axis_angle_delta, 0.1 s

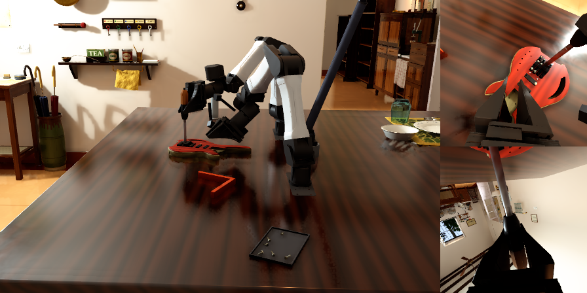R 464 -28 916, 69 71 -14, -71 70 0, 27. L 360 33 843, 71 21 -68, 26 -97 -2, 24. Camera 263 1599 1262, 4 -96 -28, -100 -4 1

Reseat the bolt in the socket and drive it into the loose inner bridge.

right position: 0.0 0.0 0.0; rotation: 0.77 -0.63 0.03 0.1; gripper: 1.7
left position: 0.0 0.0 0.0; gripper: 2.4
